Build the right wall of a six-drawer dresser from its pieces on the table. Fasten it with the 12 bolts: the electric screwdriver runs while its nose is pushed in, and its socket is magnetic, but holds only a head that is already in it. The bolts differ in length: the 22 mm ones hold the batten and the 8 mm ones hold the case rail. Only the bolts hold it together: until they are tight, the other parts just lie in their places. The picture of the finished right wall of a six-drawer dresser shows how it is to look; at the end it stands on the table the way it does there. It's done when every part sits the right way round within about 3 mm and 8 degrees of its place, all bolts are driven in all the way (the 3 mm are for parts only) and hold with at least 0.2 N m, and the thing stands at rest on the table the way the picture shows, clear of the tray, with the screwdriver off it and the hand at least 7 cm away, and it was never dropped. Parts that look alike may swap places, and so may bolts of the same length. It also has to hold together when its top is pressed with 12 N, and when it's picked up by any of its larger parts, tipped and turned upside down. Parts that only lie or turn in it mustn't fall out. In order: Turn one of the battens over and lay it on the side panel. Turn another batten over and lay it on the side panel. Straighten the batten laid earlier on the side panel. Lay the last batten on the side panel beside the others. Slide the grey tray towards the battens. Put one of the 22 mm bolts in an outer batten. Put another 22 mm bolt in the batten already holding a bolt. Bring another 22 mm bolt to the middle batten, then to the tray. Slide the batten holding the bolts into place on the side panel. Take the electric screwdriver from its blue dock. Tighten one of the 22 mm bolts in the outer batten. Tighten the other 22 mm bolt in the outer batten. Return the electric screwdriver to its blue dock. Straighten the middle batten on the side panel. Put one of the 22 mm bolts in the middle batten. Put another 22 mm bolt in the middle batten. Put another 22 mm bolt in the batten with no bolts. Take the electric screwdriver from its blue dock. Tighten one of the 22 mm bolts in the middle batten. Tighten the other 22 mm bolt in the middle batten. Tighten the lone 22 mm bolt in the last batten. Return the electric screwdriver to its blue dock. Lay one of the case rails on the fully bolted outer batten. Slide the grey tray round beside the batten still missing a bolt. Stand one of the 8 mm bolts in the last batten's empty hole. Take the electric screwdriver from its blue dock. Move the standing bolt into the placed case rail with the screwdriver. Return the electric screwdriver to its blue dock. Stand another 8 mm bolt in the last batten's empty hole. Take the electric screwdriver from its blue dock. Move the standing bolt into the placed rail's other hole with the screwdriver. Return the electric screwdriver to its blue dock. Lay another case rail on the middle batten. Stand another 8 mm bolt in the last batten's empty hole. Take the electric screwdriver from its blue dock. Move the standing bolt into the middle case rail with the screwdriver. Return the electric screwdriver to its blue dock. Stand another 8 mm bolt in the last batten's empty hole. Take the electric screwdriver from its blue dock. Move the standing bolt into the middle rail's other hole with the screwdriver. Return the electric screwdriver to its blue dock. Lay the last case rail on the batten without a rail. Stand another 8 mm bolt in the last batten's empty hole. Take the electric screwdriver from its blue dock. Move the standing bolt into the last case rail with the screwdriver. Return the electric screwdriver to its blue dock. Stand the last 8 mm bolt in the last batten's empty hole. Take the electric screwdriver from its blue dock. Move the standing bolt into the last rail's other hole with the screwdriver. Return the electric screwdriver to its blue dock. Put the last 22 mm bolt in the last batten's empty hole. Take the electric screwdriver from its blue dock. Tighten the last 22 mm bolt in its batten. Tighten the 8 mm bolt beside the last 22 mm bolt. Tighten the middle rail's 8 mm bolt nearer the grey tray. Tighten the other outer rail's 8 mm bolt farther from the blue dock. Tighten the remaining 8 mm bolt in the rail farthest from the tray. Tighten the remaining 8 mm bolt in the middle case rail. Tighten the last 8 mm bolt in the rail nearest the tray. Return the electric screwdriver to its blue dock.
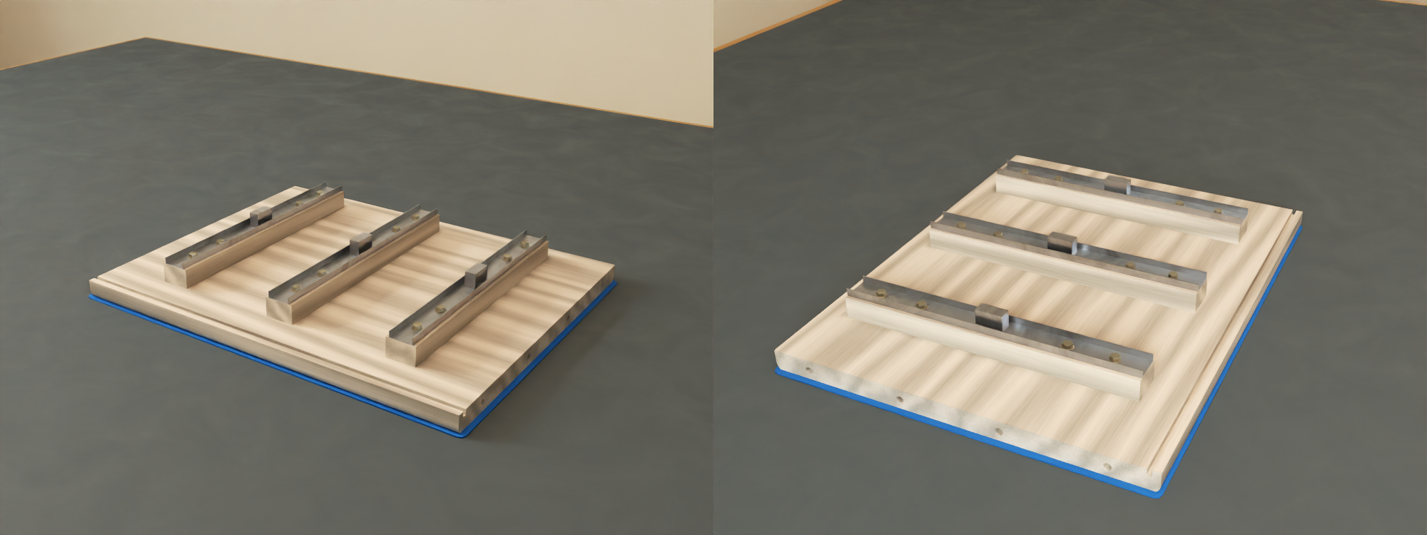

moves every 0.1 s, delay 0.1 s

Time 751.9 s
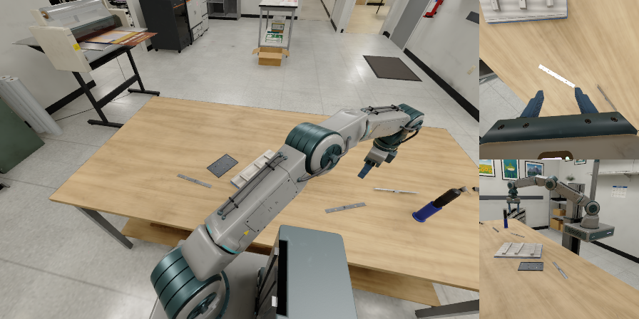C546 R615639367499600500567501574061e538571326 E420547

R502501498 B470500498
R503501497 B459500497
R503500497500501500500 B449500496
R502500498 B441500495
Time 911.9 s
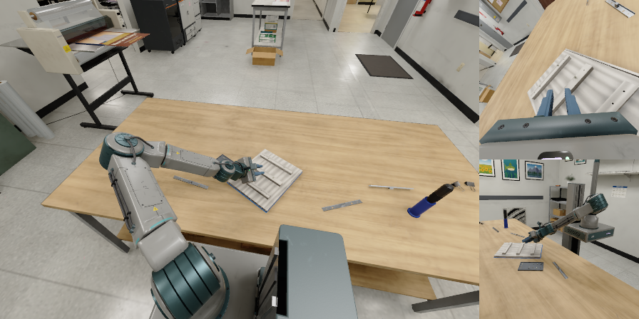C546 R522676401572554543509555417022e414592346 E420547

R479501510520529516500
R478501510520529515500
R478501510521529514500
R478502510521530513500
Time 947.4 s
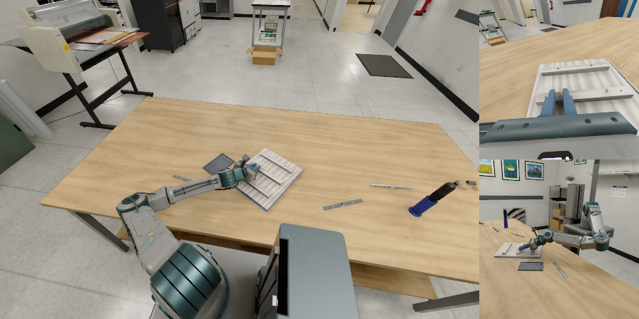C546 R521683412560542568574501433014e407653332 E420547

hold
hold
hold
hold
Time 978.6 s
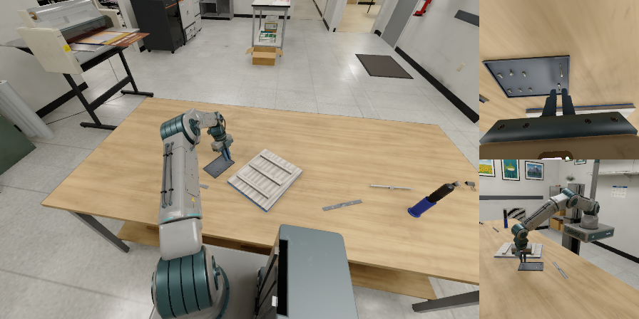C546 R483689428526594478564501577009e454592364 E420547

R500504501
R499504500
R499504500
R499504499
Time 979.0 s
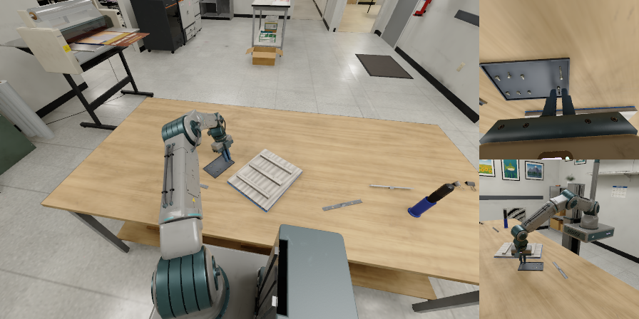C546 R483691428526594478564501577009e454594365 E420547

R500504499
R500504499
R500503500
R500502500
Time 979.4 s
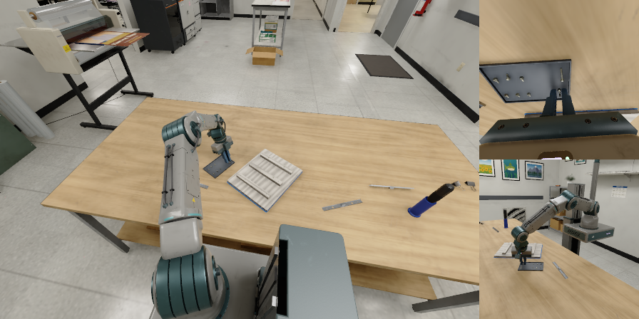C546 R482692428526594478564501577009e454595365 E420547

R500502500
R500502500
R500500500
hold
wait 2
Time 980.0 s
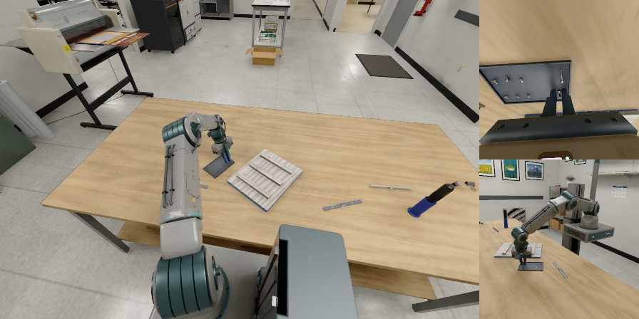C546 R483693428526594478564501577009e454595365 E420547

hold
hold
hold
hold
hold
hold
hold
hold
R500500500500500500490
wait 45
R500497499
R500494499
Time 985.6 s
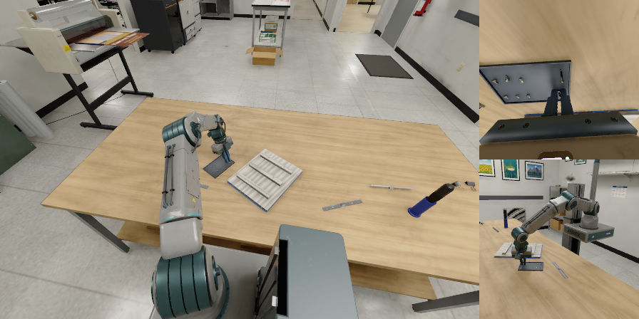C546 R483693428526594478564501577006e454595365 E420547

R500488500
R500485500501501500500
R497482498504503501500
R493483494508506502500
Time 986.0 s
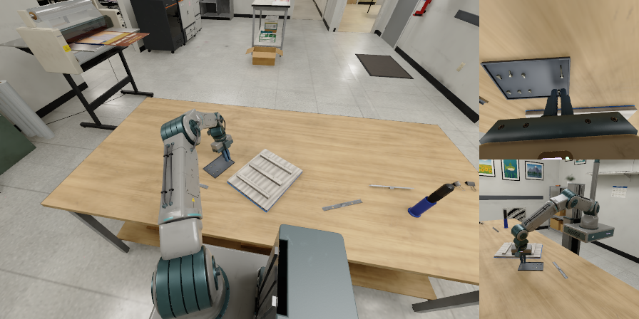C546 R483689428526594478564500577006e454592364 E420547

R487486490513510503500
R483489486518514504500
R479491482521517505500
R478492479523519505500
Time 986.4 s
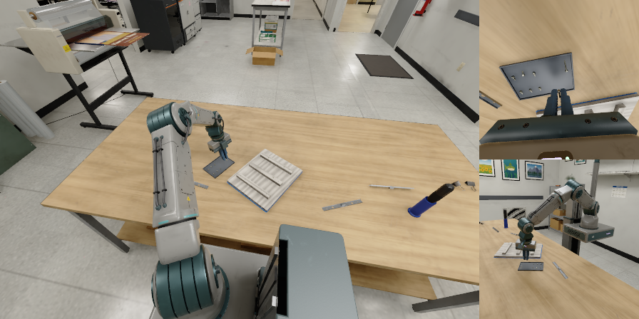C546 R477683423519598495576489564006e448572355 E420547

R477493478523521505500
R476493478523521505500
R475493477523521505500
R474494476523522505500
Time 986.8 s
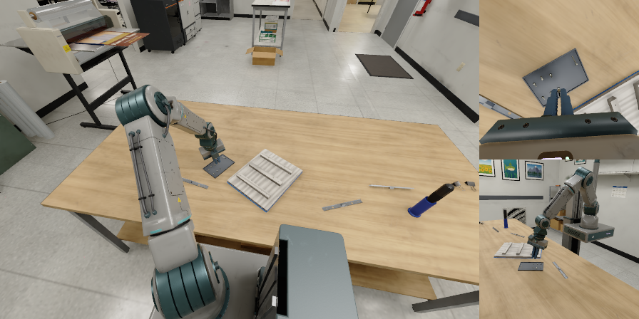C546 R467680415514597522592479534006e441557343 E420547

R473495475522522504500
R472495475522522503500
R472494475522522502500e482489479
R473494474522523502500
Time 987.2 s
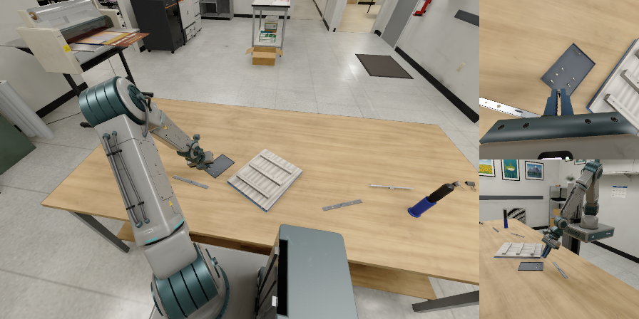C546 R456678404519587546598480497006e433551333 E420547

R475494473521523500500
R471494473522522499500
R470494473523522498500
R472494474523521497500
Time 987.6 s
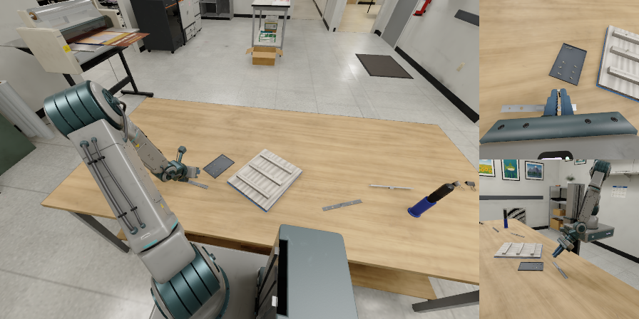C546 R445676393536570562591487462006e420553325 E420547

R474495475521519496500e454525475
R475496477519517496500
R481497483515512496500
R489499489510508497500
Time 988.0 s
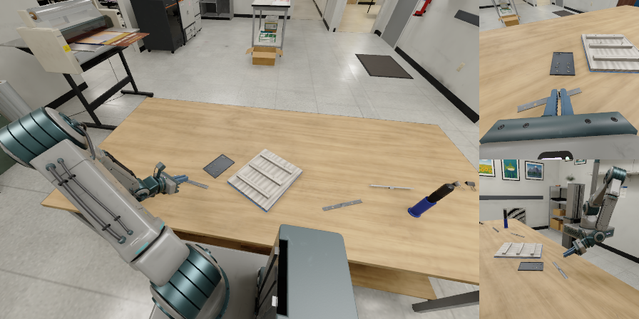C546 R436674385553551567579497439006e407560317 E420547

R495500495
hold
R500500500500500500500
hold
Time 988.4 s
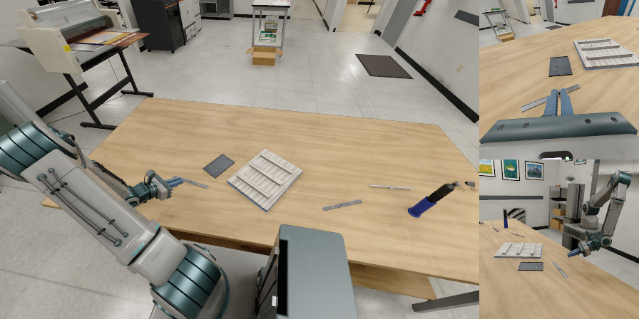C546 R433673382560543567575500434006e402564315 E420547

R500500500
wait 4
B494500500
B484500500
B472500500
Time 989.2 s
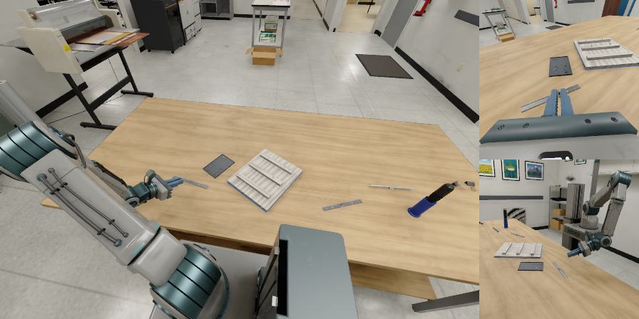C546 R433674381560543567575500434006e404564315 E420547

B460500499
R501500500 B450500499
B442500499
B436500499
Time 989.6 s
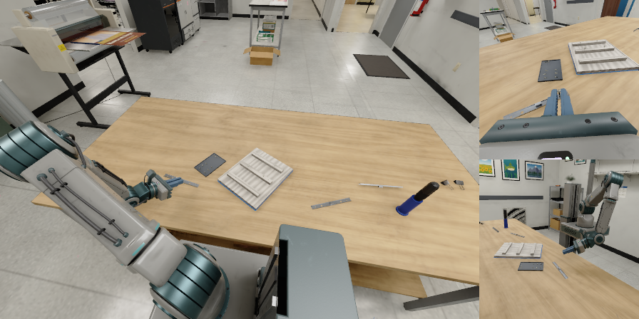C546 R433674382560543567575500434006e405564314 E420547

B431500499
B429500499
B429500499
B431500499
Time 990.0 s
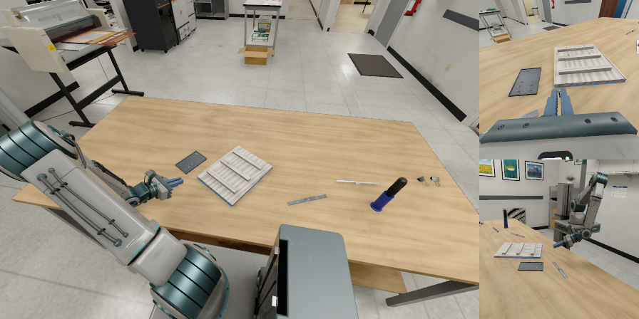C546 R433674382560544567575500434006e402564315 E420547

B435500499
B441500499
B449500499
R499500500 B458500500
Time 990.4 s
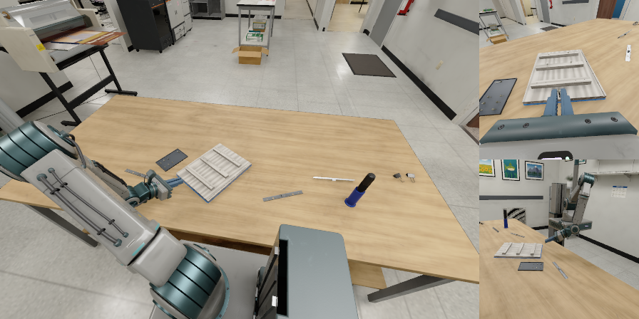C546 R433673382560544568575500434006e404564315 E420547

B470500500
B482500500
hold
hold
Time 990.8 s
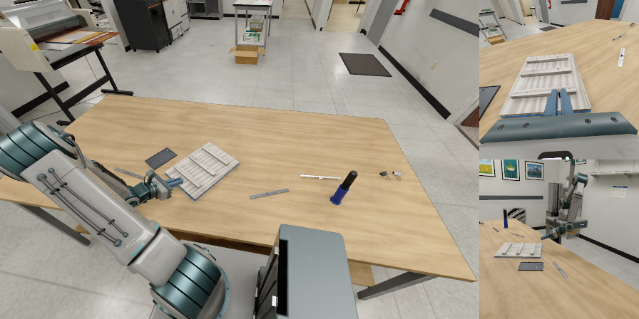C546 R432673382559544568575500434006e402564315 E420547

hold
R499500500
hold
hold
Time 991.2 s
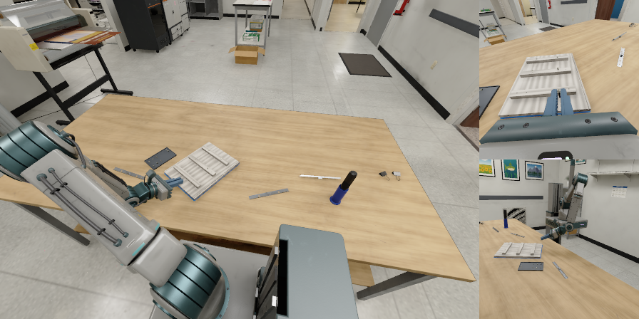C546 R432673382560544567575500434006e402564315 E420547

hold
R501500500
hold
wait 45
R501502501
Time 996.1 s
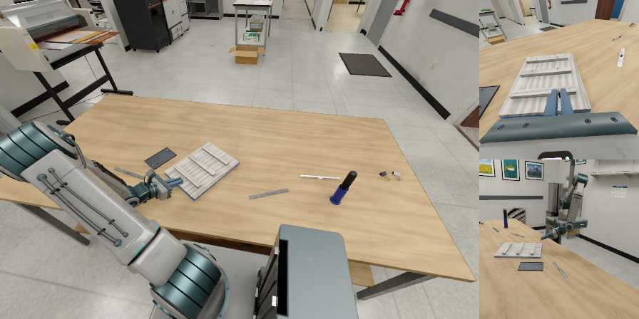C546 R433674382560544567575500434006e402564315 E420547

R501504501
R502508503
R502511504
R503513505
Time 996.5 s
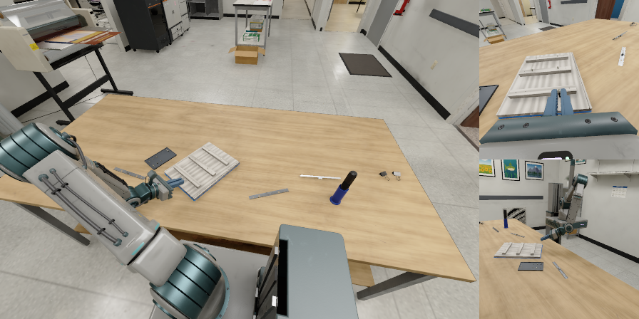C546 R433676383560543567575500434006e401567316 E420547

R502513504e491514500
R501510503e488514494
R500506502
R500502501501500500500e494506495
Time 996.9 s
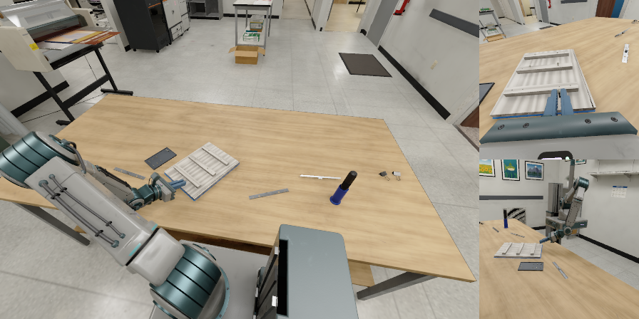C546 R434681384560543567575500434006e398572316 E420547

hold
hold
hold
hold
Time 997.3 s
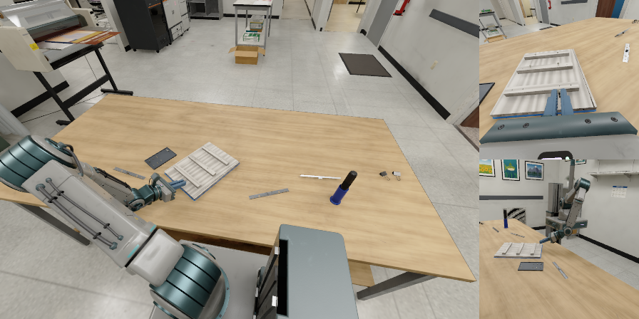C546 R434681384560543568575501434006e397572315 E420547

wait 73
R501500500
R502500502
R503500504
R504500505
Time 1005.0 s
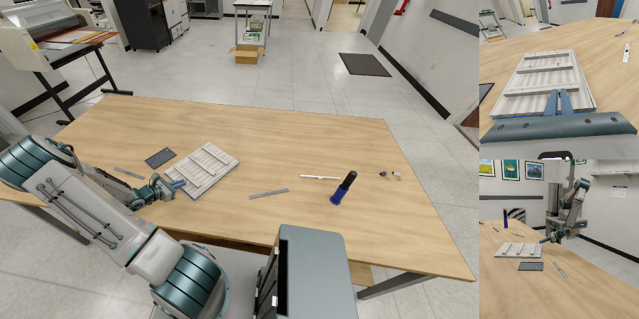C546 R434681385560543568575501434006e397572315 E420547

R504500505e498502500
R504500505
R503500504
R504500504e498503498
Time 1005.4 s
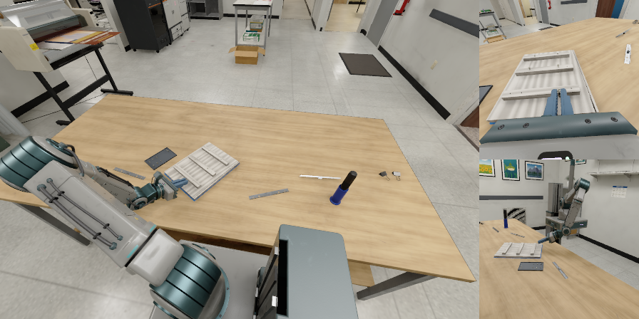C546 R436681387560543568575501434006e397574316 E420547

R504500504
R503500504e497503497
R503500505
R504500505e496504497
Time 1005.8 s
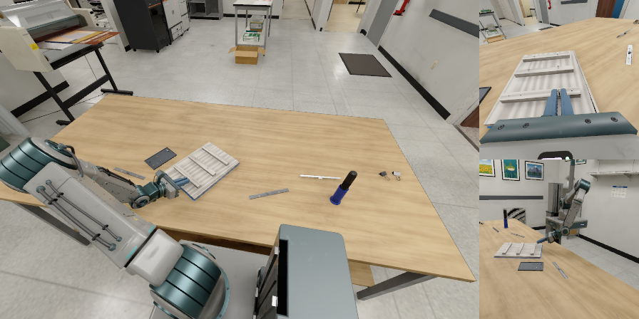C546 R437681388560543568575501434006e396574315 E420547

R504500504
R503500503e495505495
R504500504
R504500504e496505497
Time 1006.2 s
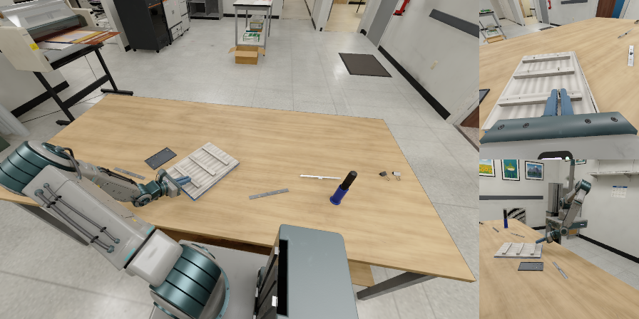C546 R439681390560543568575501434006e394576314 E420547

R504500505
R504500504e496504497
R504500503
R502501502e495505496
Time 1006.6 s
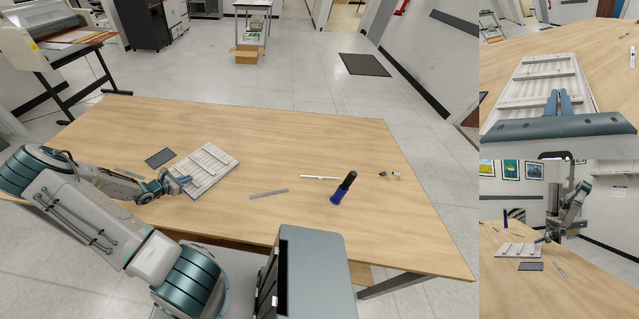C546 R440681392560543568575501434006e393577313 E420547

R500502501
R499503500e495506495
R500503499
R500503499e495507494
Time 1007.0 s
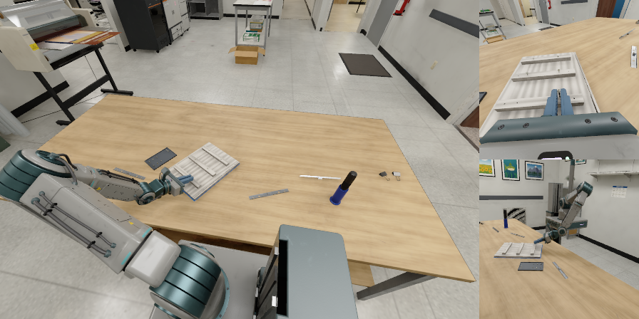C546 R441682392560543568575501434006e392580312 E420547

R500503499
R500503499
R500502500e497503497
hold
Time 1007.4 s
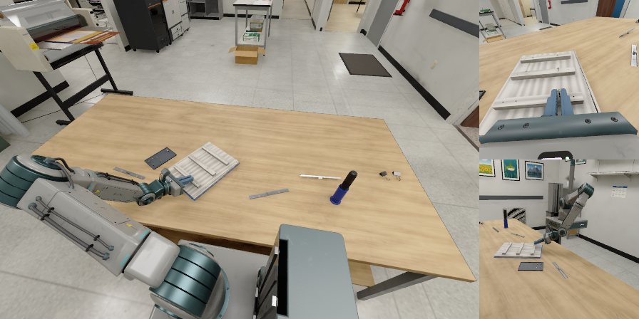C546 R441683392560543568575501434006e390582310 E420547

R499501500
R500502500
R500503500e497505498
R500503500
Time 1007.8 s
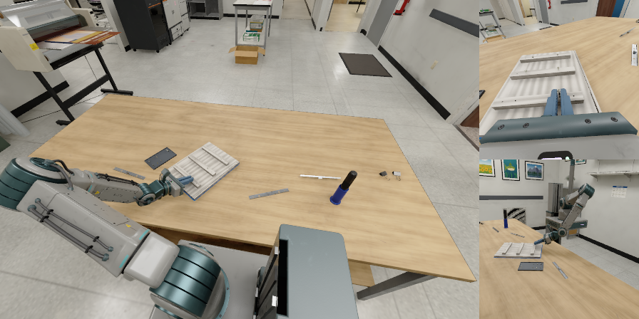C546 R441684392560543568575501434006e389583310 E420547

R500502500
R500502500e498504498
hold
R500501500
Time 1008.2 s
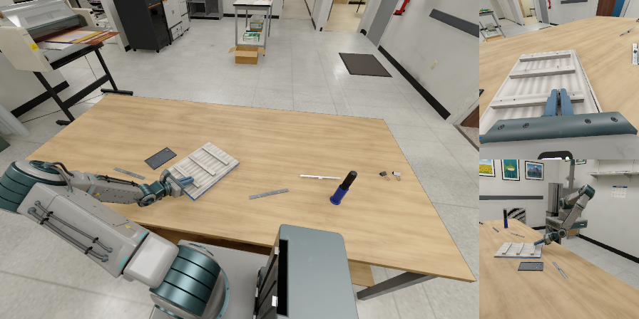C546 R441685392560543568575501434006e388585309 E420547

hold
hold
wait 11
R500500500500500500514
R500500500500500500508
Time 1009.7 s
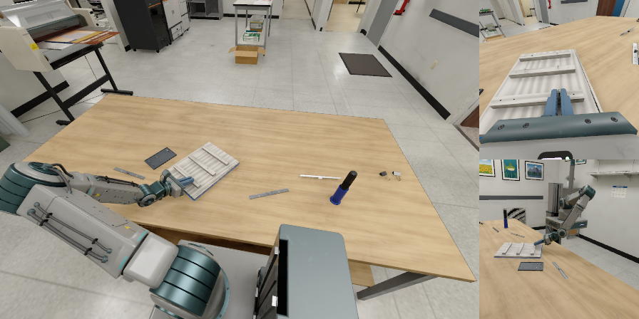C546 R441685392560543568575501434006e388585309 E420547

hold
hold
hold
hold
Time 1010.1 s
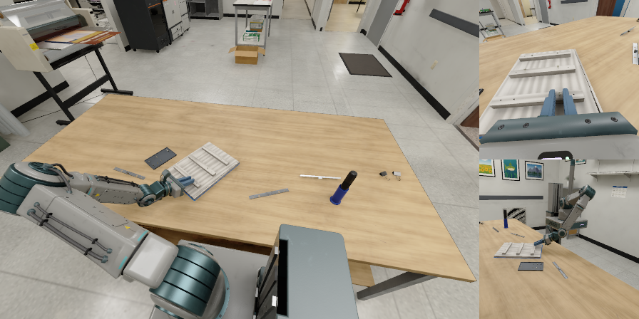C546 R441685392560543568575501434014e388585309 E420547

hold
hold
hold
hold
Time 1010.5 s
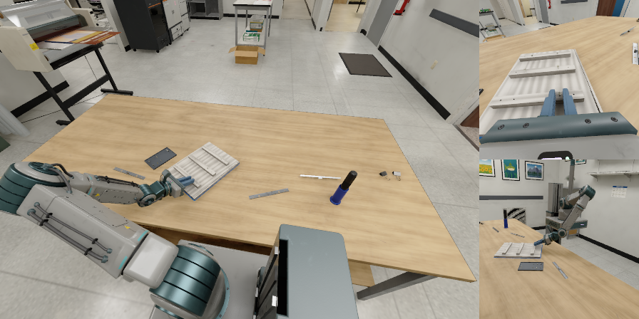C546 R441685392560543568575501434014e388585309 E420547

hold
hold
hold
hold
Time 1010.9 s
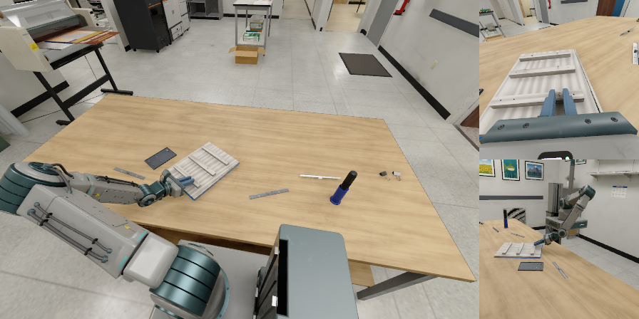C546 R441685392560543568575501434014e388585309 E420547

hold
hold
hold
hold
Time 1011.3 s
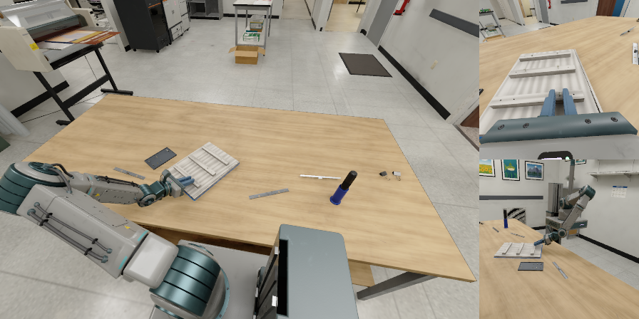C546 R441685392560543568575501434014e388585309 E420547

hold
hold
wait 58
R499498499
R498496498
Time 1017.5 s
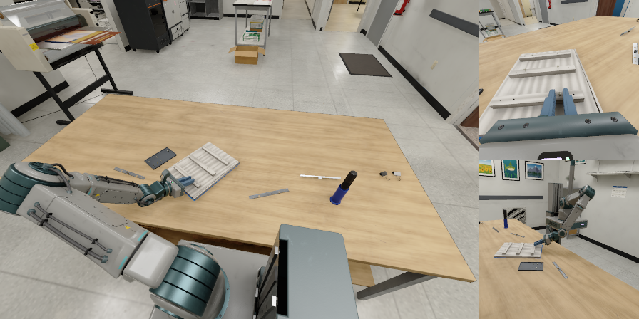C546 R441685392560543568575501434014e388585309 E420547

R497491497
R497487497
R501482496499500500500
R508479496497499500500
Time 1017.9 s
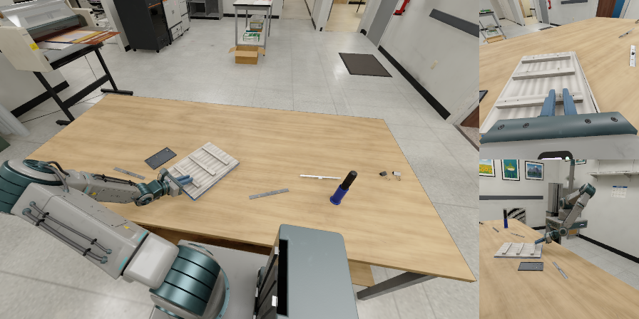C546 R440681391560543568575501434014e389581307 E420547

R520478496494498501500
R531482495492497502500e511476498
R534490494491498501500e488508479
R528495495493499501500e462552454
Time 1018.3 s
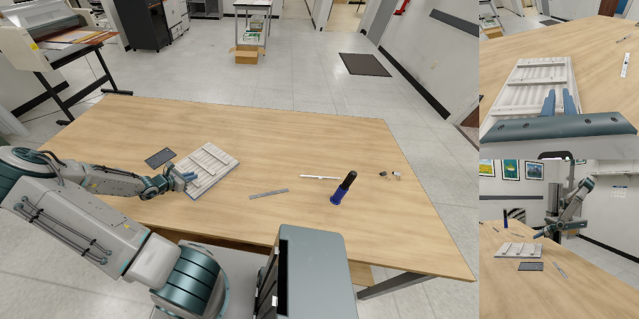C546 R449673389557550565577496436014e393572306 E420547

R519493497495499501500e454584442
R516491498496498501500e467586454
R516492499496498501500e484561477
R523493498494498501540
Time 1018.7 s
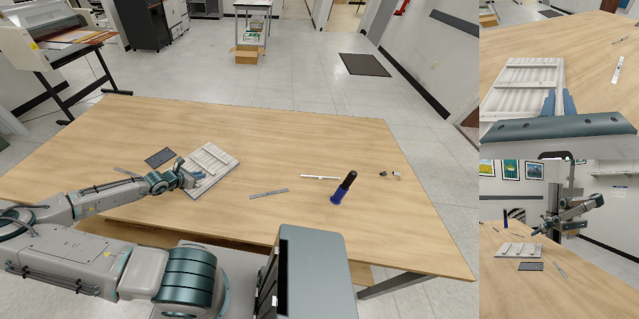C546 R458670388555556562578492438014e378603286 E420547

R536490496491497502540
R548487494488495503537
R551487495487494504500e511509547
R551488495487494503500
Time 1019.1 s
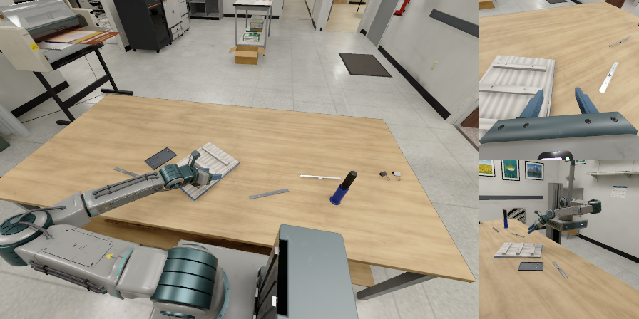C546 R475665386549567556582486445062e379610298 E420547

R551488493488494503500e522490560
R551487493488494504500
R551489494488494504500e535481563
R551489494488494504500
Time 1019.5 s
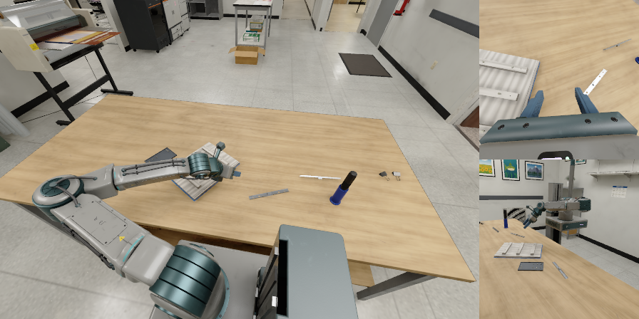C546 R495661383541578548587482455062e391605323 E420547

R551486494488494504500e548476557
R552485494488493504500
R552485494488493505500e557477547
R552486494489493505500
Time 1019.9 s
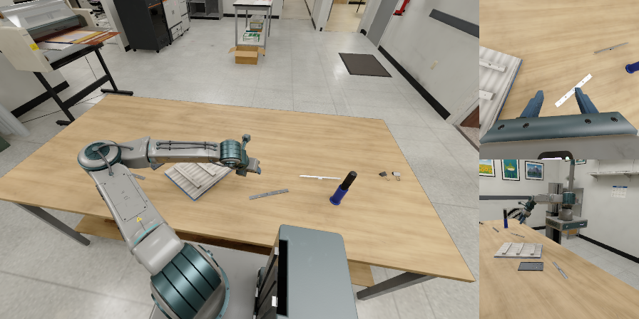C546 R514656381533586539592481465062e405597340 E420547

R551487494489493505500e560482536
R550486495489493505500
R550488494489493505500e562487526
R551488494490493506500
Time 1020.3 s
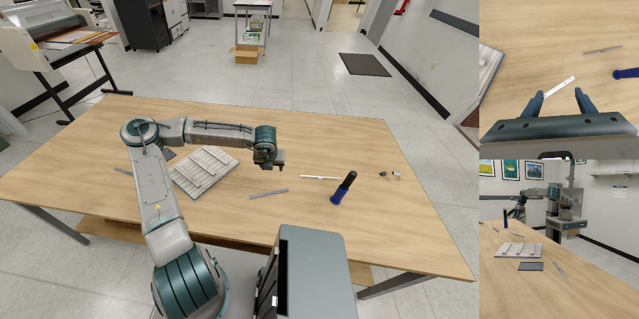C546 R534650380523593528596483478062e430589355 E420547

R552487495490492506500e566492517
R552487495490492506500
R551488493490492506500e565497509
R550488493491492506500
